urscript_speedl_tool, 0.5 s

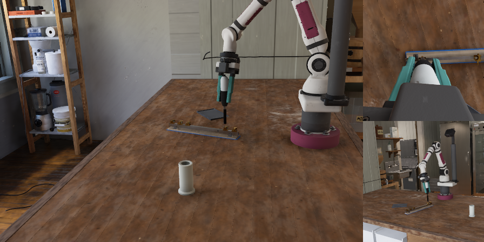R 147 361 1364, -14 97 -22, -81 1 58, 30. Camera 516, -1 31 95, 100 4 0

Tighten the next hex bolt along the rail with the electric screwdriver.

speedl(in_tool([0.000, 0.011, 0.018, 0.00, 0.00, 0.00]), a=5)
rq_move(255)
